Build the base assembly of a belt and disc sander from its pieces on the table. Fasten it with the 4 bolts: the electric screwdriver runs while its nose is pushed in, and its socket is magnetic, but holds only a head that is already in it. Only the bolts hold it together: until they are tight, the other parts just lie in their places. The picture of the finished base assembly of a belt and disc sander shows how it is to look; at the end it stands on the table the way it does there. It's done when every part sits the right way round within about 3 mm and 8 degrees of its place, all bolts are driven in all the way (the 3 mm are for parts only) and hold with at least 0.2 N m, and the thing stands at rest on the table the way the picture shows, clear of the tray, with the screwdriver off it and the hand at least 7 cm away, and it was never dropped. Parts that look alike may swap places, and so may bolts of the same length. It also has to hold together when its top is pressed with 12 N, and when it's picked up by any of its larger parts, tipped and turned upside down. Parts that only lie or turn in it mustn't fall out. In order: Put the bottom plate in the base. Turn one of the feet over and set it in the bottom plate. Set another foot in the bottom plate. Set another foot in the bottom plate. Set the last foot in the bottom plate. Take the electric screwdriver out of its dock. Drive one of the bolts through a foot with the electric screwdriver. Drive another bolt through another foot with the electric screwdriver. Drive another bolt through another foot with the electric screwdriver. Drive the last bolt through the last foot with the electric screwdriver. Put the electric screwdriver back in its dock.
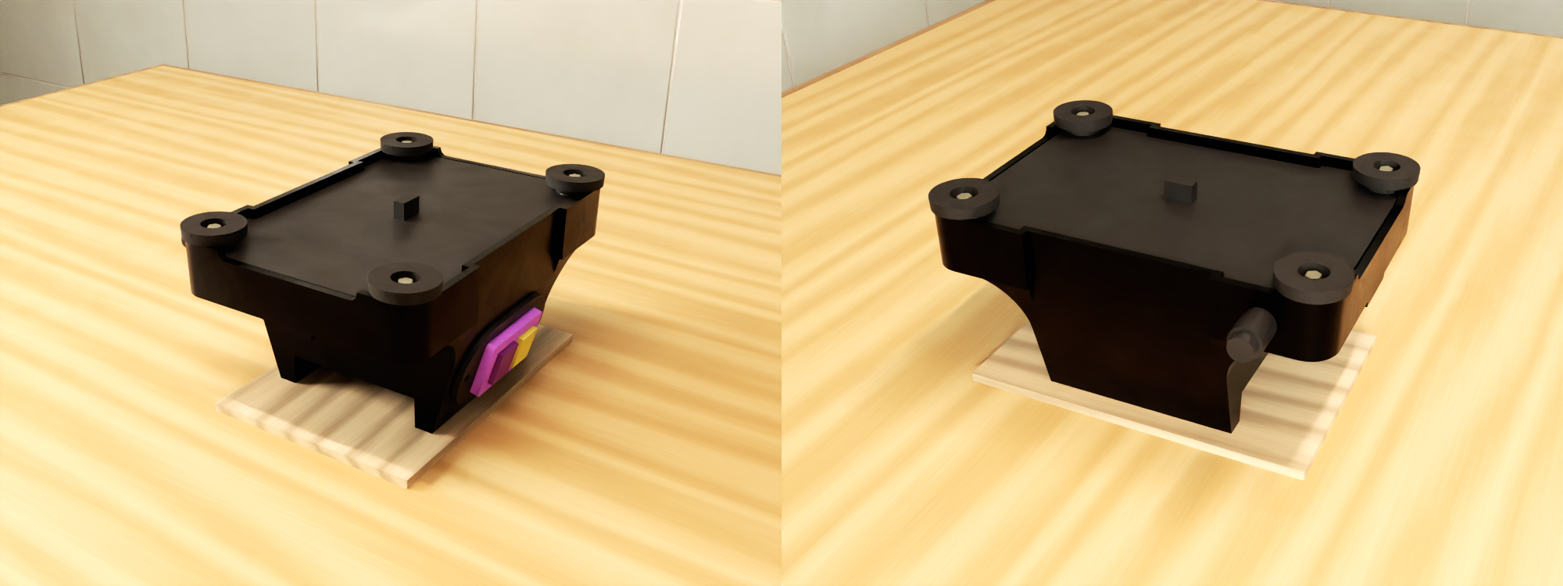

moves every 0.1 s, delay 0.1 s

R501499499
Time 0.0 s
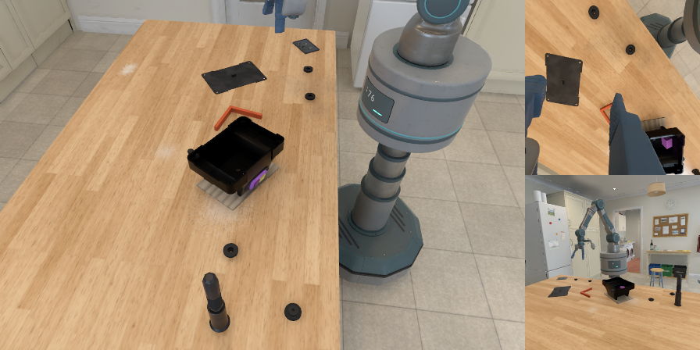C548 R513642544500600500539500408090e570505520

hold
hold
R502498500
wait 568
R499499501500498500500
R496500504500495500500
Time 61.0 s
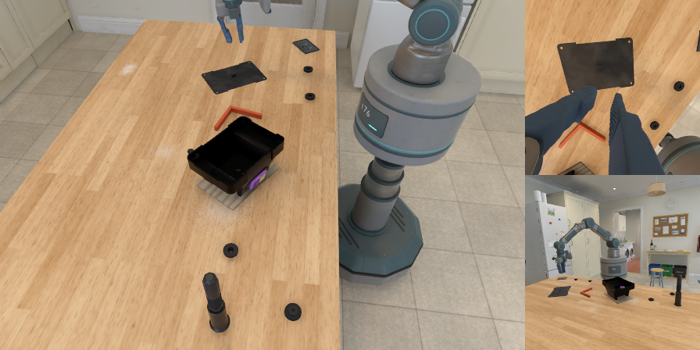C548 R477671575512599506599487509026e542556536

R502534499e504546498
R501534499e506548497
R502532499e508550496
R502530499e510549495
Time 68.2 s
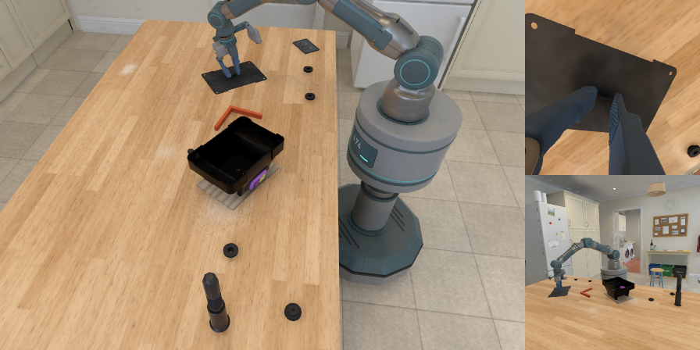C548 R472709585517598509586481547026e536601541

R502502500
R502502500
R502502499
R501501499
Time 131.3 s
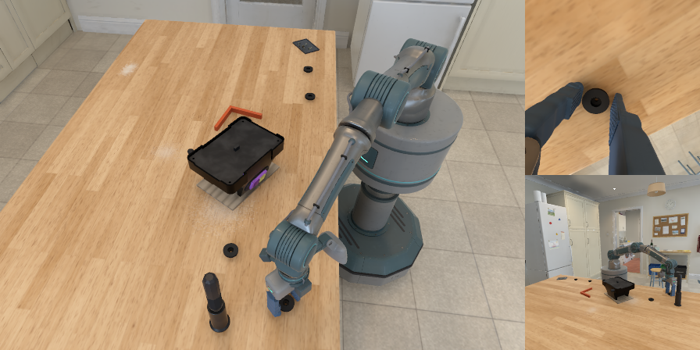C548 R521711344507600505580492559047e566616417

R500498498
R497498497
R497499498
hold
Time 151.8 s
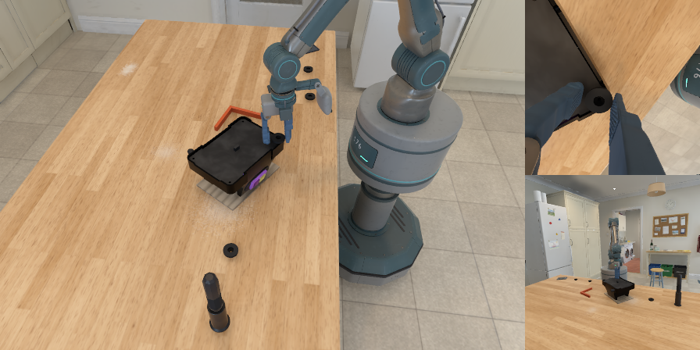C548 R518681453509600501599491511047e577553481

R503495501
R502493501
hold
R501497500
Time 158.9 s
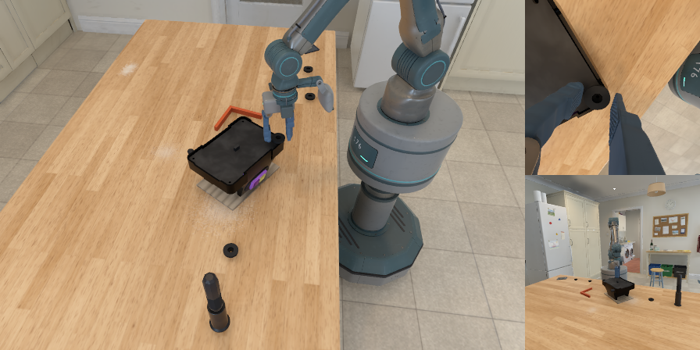C548 R518679453509600501599491511047e578552481

R501488504500501500500
R504483515499505500500
R507484528499510500500
R510494540500514500500
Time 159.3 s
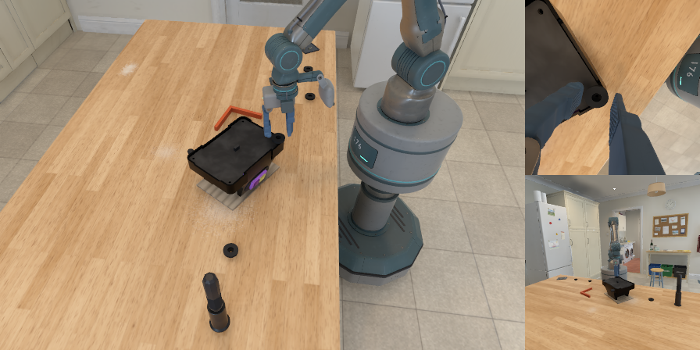C548 R519674457508600499599492506047e584549486

R511505547500516500505
R513511550500518500500
R515513550500518500500
R516514549501518500500
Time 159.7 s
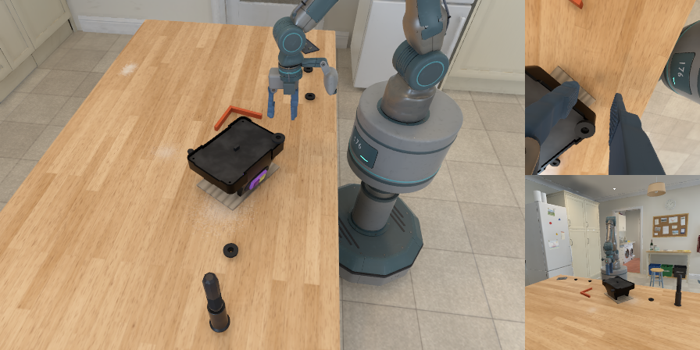C548 R524677478508600496598491481052e587547494

R516514548501518499500
R517514548501518499500
R518514548501518500500
R519514547501518500500
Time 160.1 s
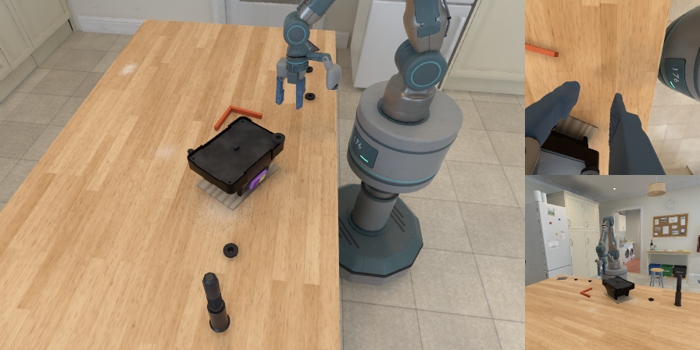C548 R531683499508600494589490455052e588547501

R520514547502518500500
R520514547502518500500
R521514546501518500500
R521515545501518500500
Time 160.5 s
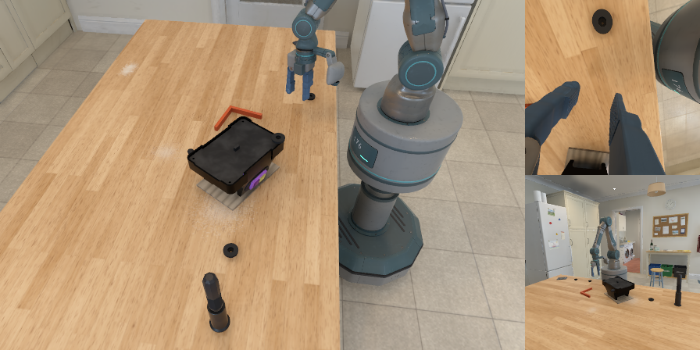C548 R538689519505600492573491433052e587548510

R521517542502517499500
R519519536502515499500
R516520529502512499500
R512521520502508500500
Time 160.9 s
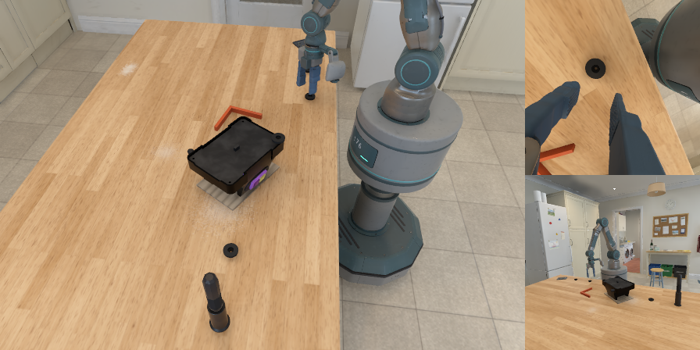C548 R547698536504600491555490417052e583551520

R507520512502505500500
R504517505
R501513502501501500500
R501506500
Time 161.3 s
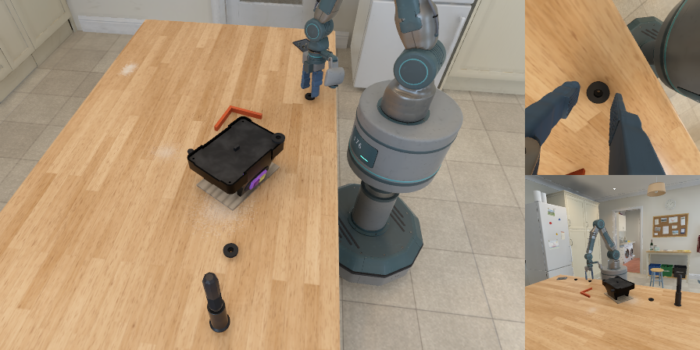C548 R549706541504600492549491413052e577555526

R501500500500500500500
hold
hold
hold
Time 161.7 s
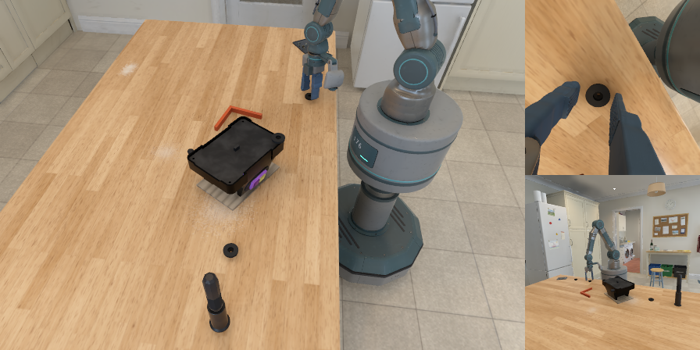C548 R549707541504600492549491413052e577555526

R501499499
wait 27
R501500499
R501502499
R501504499
R501506499
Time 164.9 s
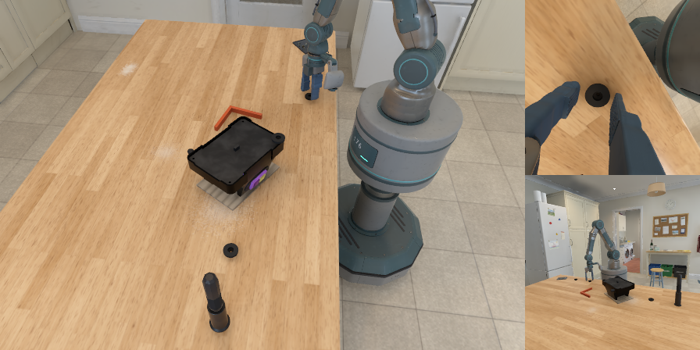C548 R549708541504600492549491413052e576556527

R501506499
R501504500
R501503501500500501491
R499502503
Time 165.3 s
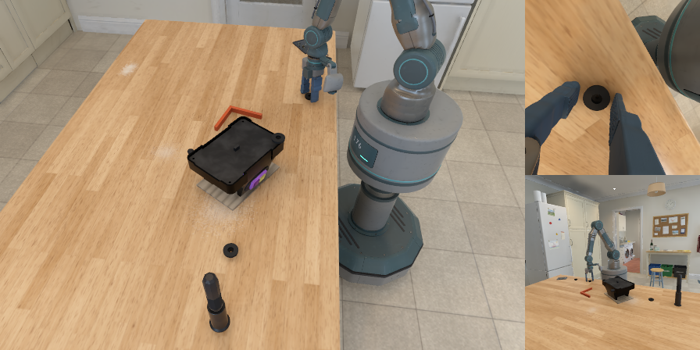C548 R549710541504600492549491413052e574557528

R499501504
hold
hold
R501498500501500500494
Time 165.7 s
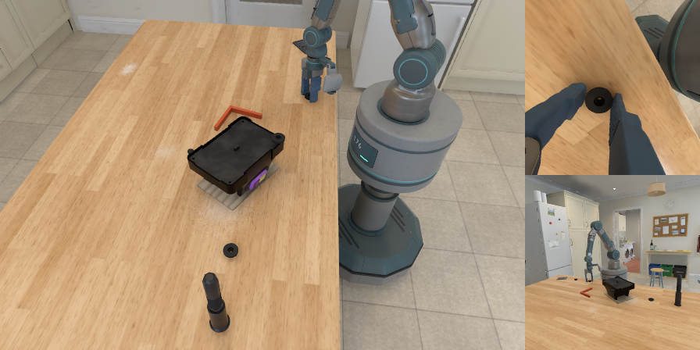C548 R548711542503600492549491413043e573558529

hold
hold
hold
R501497500500500500496
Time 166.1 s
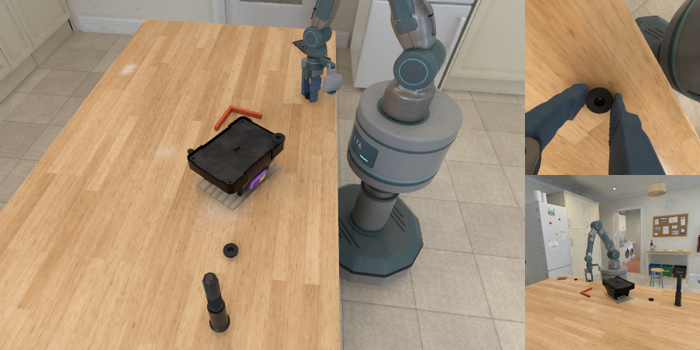C548 R548711542504600493549492413039e573557529

R501494499
R501492499
hold
R501497500
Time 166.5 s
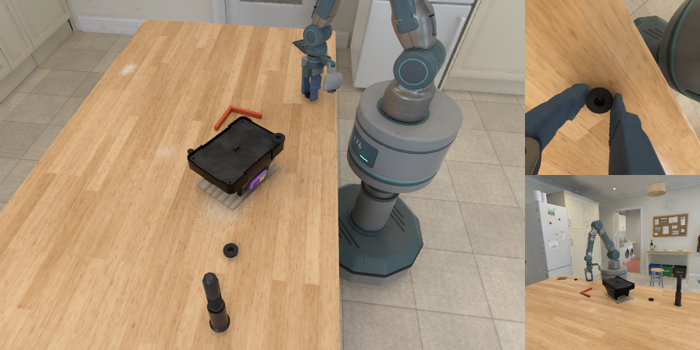C548 R548709542504600493549492413039e575556528

hold
hold
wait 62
R501496499
R501491499
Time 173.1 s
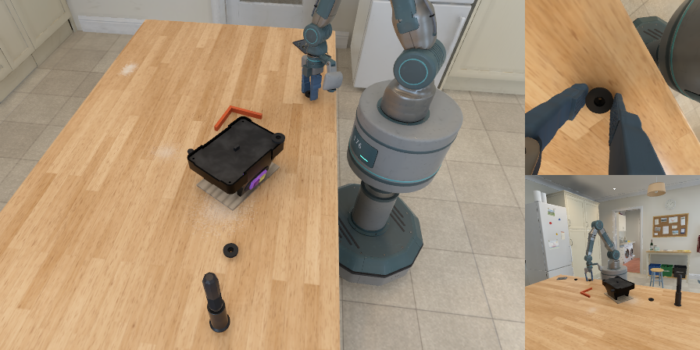C548 R548709542504600493549492413039e576556528

R496484496500501500500
R489475490500502500500
R480471481500503500500
R472473473500505500500
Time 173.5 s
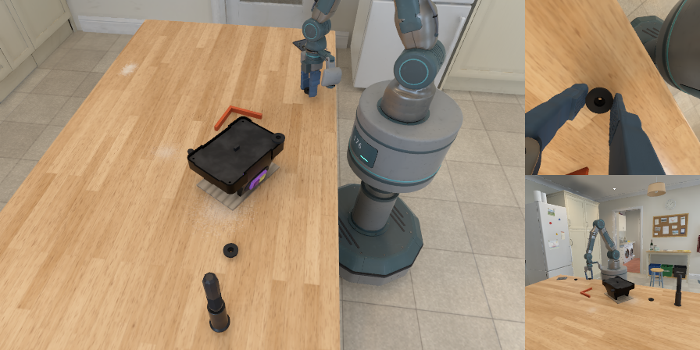C548 R545701539504600493547492412039e581551520

R466477468500506501500
R464480465500506501500
R464482463499506501500
R464483462499506501500
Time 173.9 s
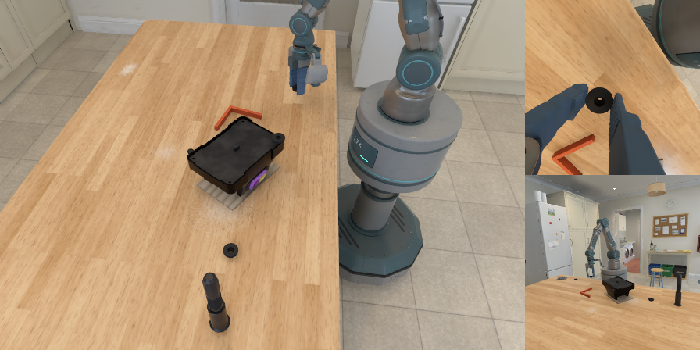C548 R530691525503600494539494408039e581550511

R465483462499506501500
R466483461499506501500
R467483461499506501500
R467483460499506501500
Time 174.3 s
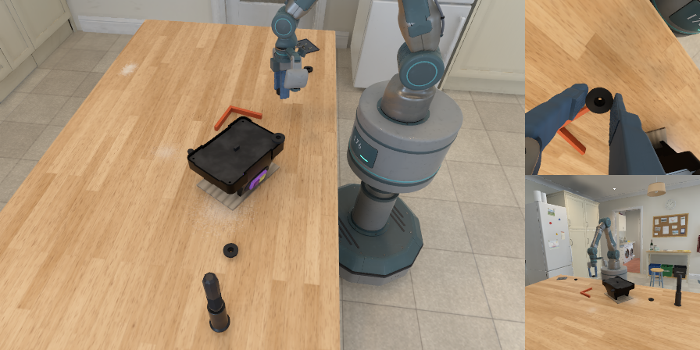C548 R515684509502600494531494405039e578551503

R467484459499506501500
R468484459498506500500
R469484458498506500500
R470484458499506501500
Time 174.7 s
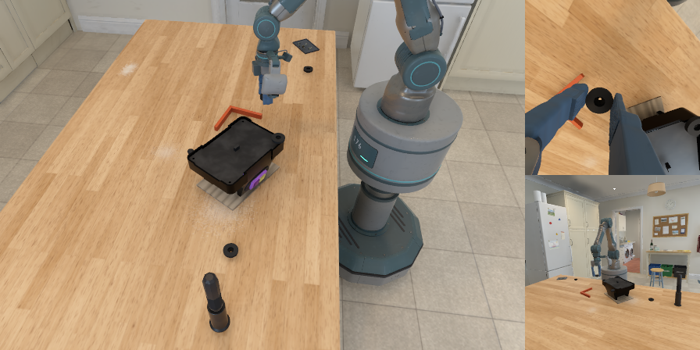C548 R500677491502600493522493403039e572553497

R471487458499506501500
R473492458498505500500
R478501465498504500500
R487512478499503501500
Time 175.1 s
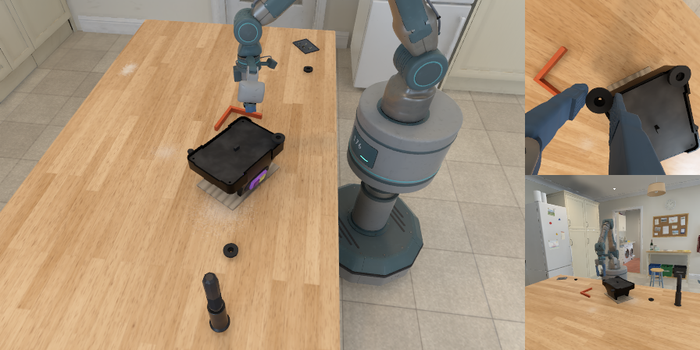C548 R488673473501600492514492401039e565558490

R494515490
R499511497
R501505500
hold
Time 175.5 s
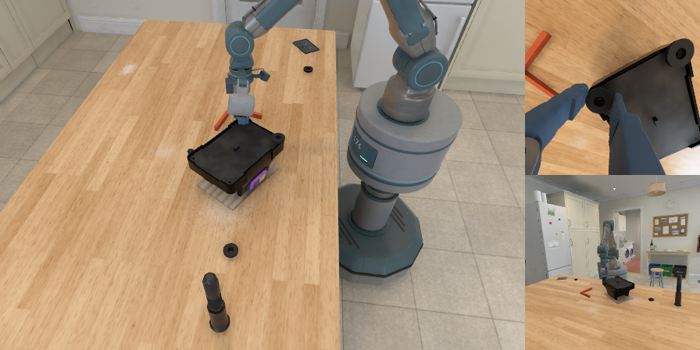C548 R485679469500600492512492401039e562560489

hold
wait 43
R501499500
R500500500
R500502500
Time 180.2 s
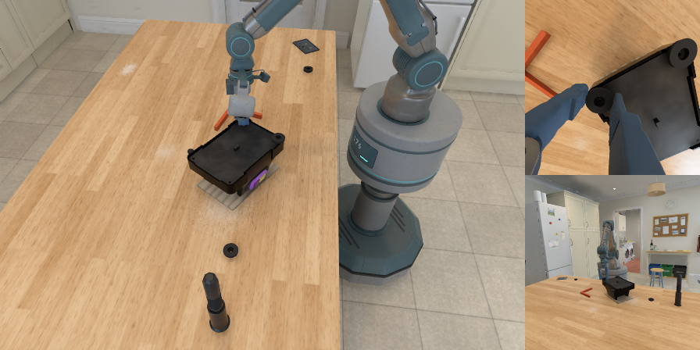C548 R485679469500600491512492401039e562560489

R501502500
R502502501
R501502501
R501502501
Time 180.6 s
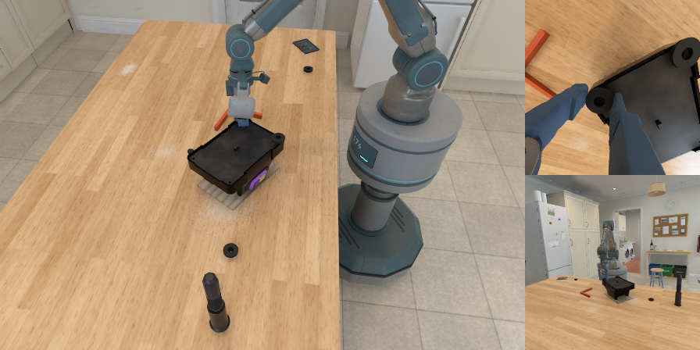C548 R485681469500600491512491401039e561560489

R501501500
R501501500
R501501500
R501499500
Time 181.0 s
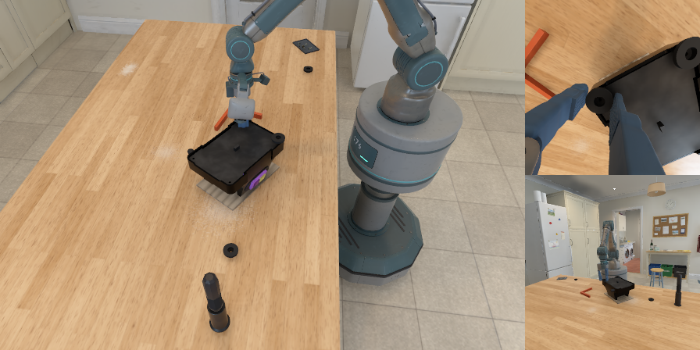C548 R485681469500600492512492401039e561561489

hold
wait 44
R501499500500500500514
R501499500500500500507
hold
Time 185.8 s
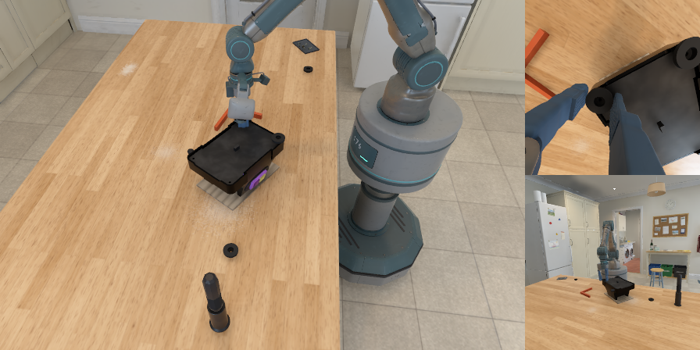C548 R485681469500600492512492401052e561561489

hold
hold
hold
R501498499
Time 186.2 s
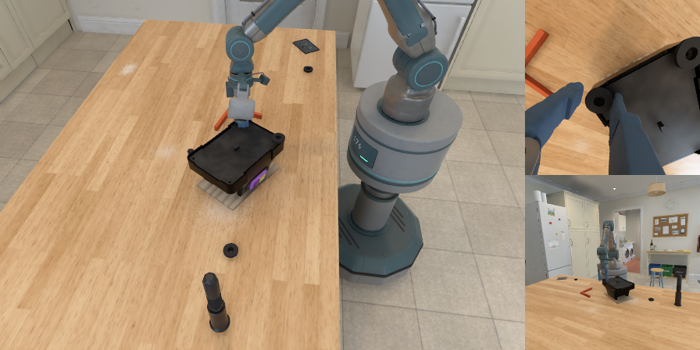C548 R485681469500600492512492401046e561561489

R501498498
R501497498
R502494498
R502492499
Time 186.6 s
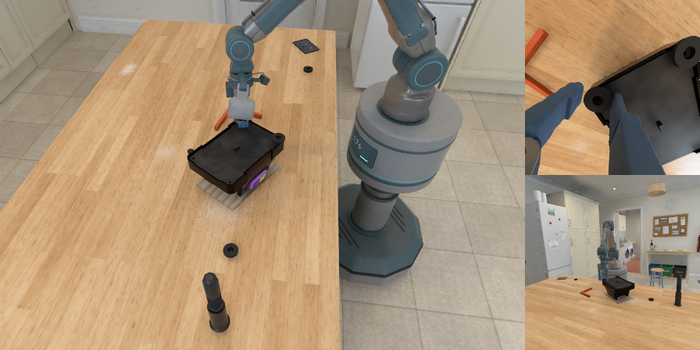C548 R485680468500600492512492401046e561560488

hold
hold
hold
hold
hold
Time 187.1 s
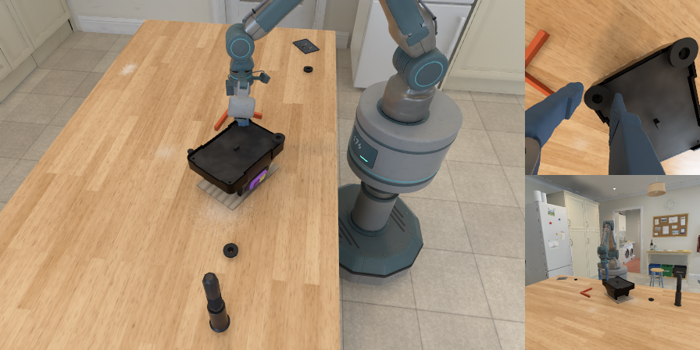C548 R485679468500600492512492401046e562560488

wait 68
R501498500
R501494500
R501488501
R505484512500501500500
R510483526
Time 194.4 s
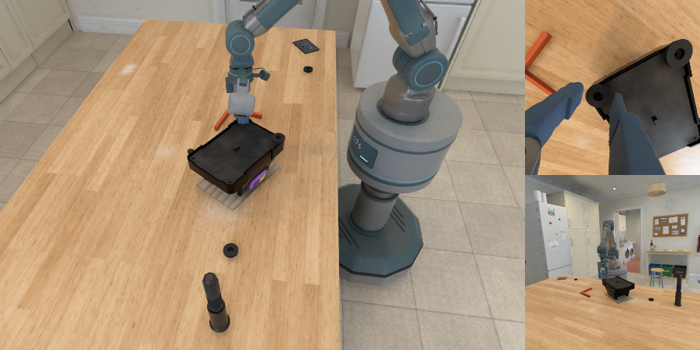C548 R486675470500600492511492401046e564558490

R515490539500502500500
R518498547500503500506
R519505550501503500500
R520507550501502500500
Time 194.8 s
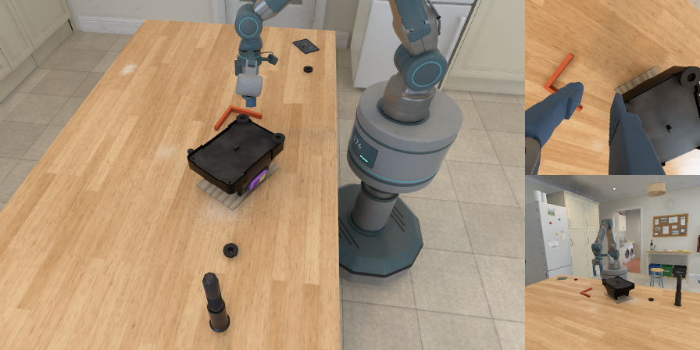C548 R493674490500600491508491401051e570554498

R522508549501502500500
R522509549501503500500
R523510548501503500500
R523510548501503500500
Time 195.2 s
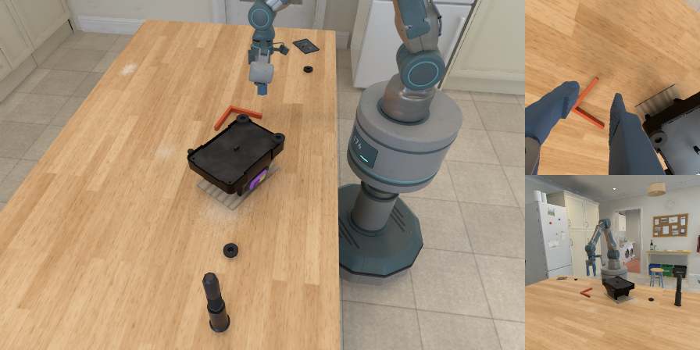C548 R502679511499600491504491400052e574553506

R524509548501503499500
R525509548501503499500
R526510547
R526510546502502500500
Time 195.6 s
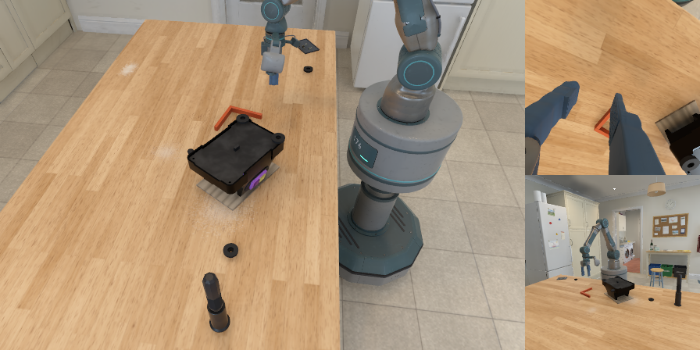C548 R512683532499600491500491400052e576552515

R526510546502503500500
R527510546501503500500
R528510546501503499500
R528510546501503499500
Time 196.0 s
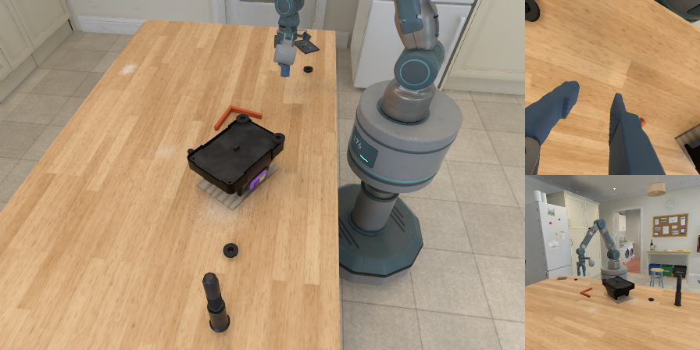C548 R523688553499600492496492400052e579553524

R528510545501503500500
R529511545501503500500
R530512544
R529513542501502499500
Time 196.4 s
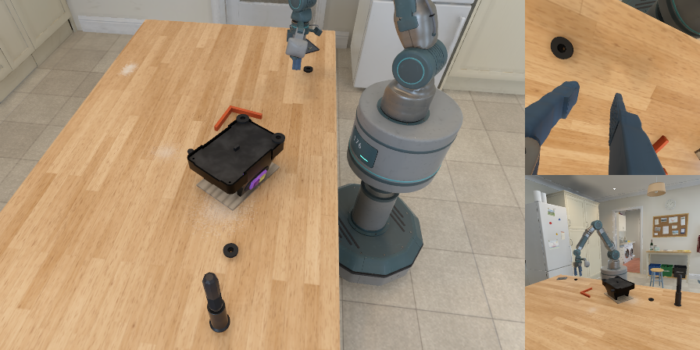C548 R535693572499600491492491401052e581556535

R527514538501503499500
R523516533
R518518525501501500500
R513519517501501500500
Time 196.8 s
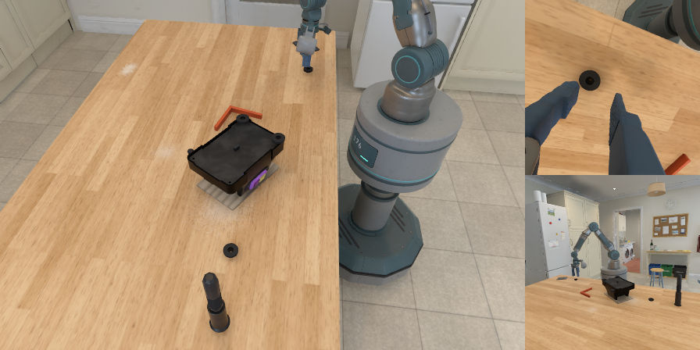C548 R545700587499600491489491401052e582561546

R507518509
R503514503
R501508500
hold
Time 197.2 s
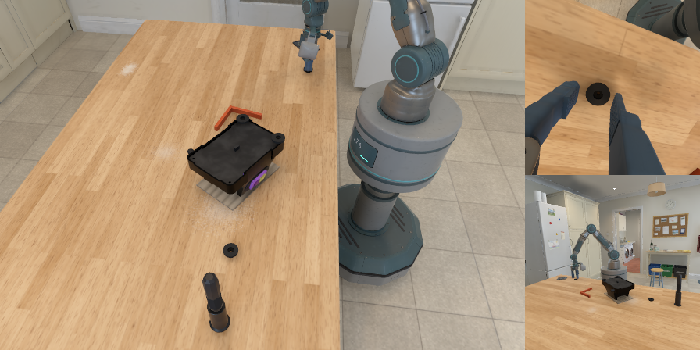C548 R547707589499600492489492401052e580565551

hold
hold
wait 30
R501501499499501500500
R502503499
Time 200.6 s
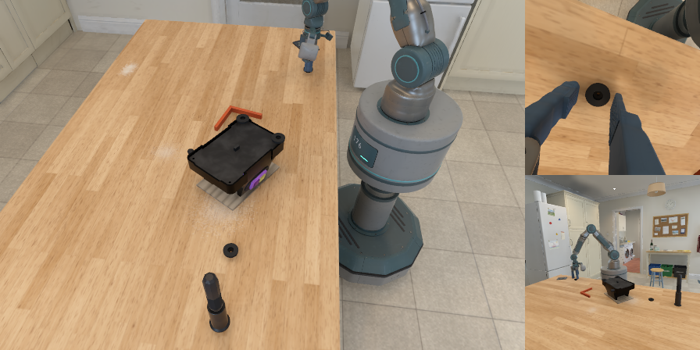C548 R547707589499600492488492401052e580565551

R502505499
R501505499
R501505499
R501504500500500500491
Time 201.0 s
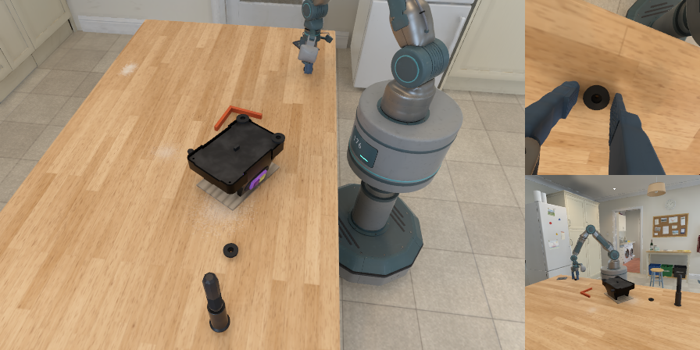C548 R547710589499600491488491401052e579566552

R501502503
R501500506
R502499504
hold
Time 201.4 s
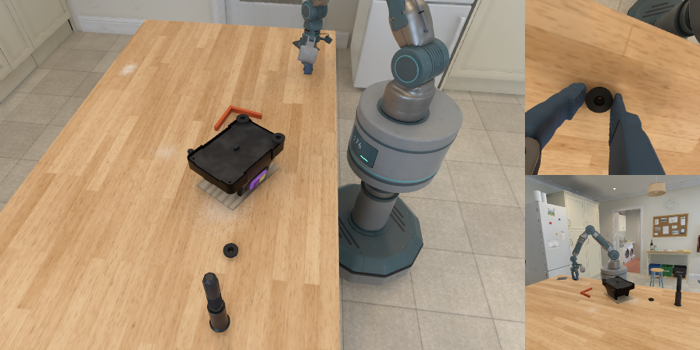C548 R547711590499600491488491401043e579567554

R501499500
R501499500500500501493
hold
R501499500500500500500
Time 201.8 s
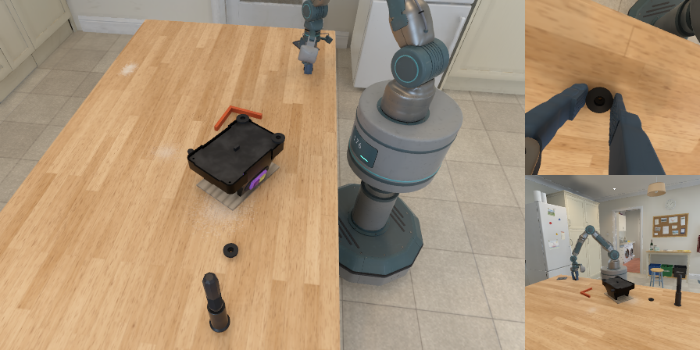C548 R547711591498600491488491401039e579567554

R500497500
R500496499500500500496
R501494499
R502493499
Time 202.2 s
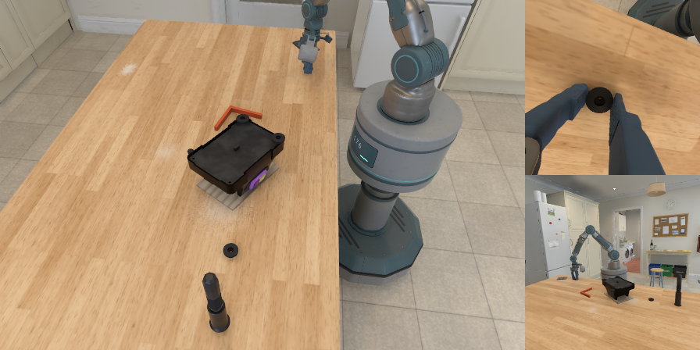C548 R547710591499600491488491401039e579567553

hold
R501497500
hold
hold
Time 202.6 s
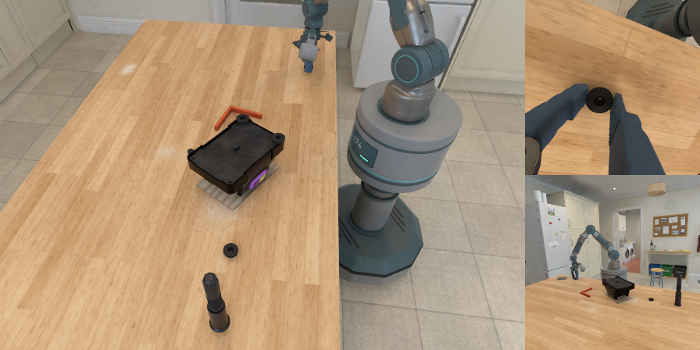C548 R547709591499600491488491401039e580566553

R501499499
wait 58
R501495500
R501490499
R496483491
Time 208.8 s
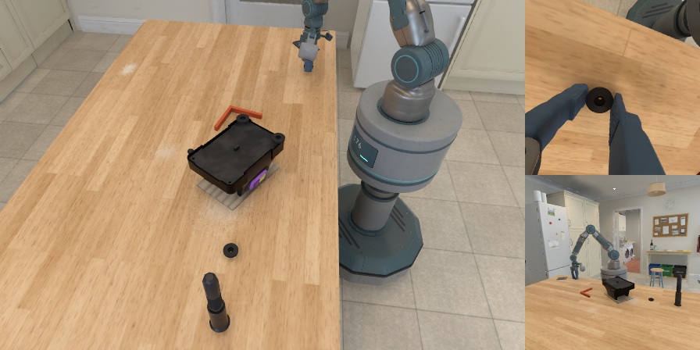C548 R547707590499600491488491401039e581565552

R489477481501500500500
R482477470
R478480462
R476483458
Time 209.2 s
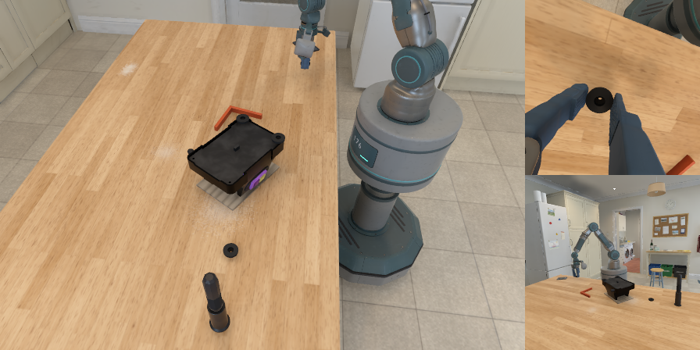C548 R540698579499600493488493401039e580559541

R475485456
R475486455500500500500
R476487454
R476487454
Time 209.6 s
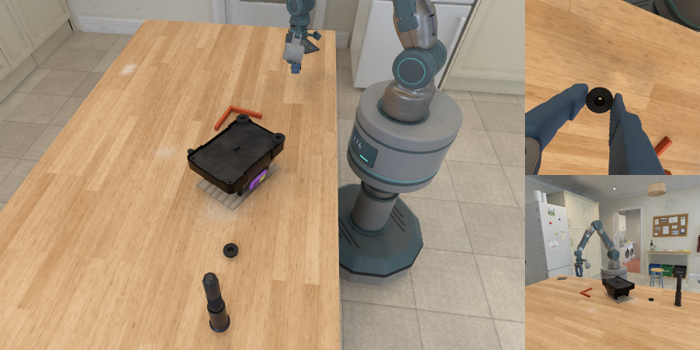C548 R529692559500600494488494401039e578555528

R477487454
R478487454499500501500
R478487454
R478486453
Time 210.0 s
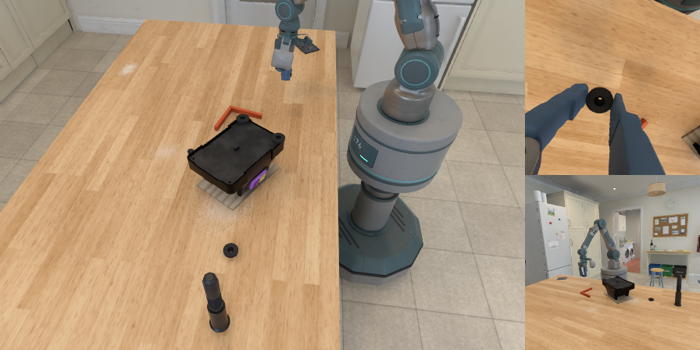C548 R519687540499600494488494401039e577552518

R479486453
R479486453
R479486453
R480486452
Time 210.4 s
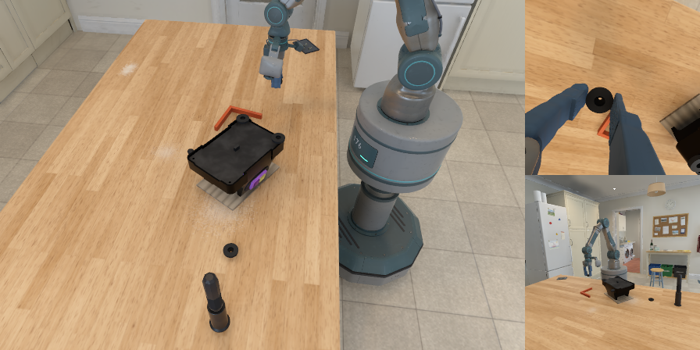C548 R509682519500600494488494401039e577551509

R481486452
R482486452
R482486452
R482487451499500501500
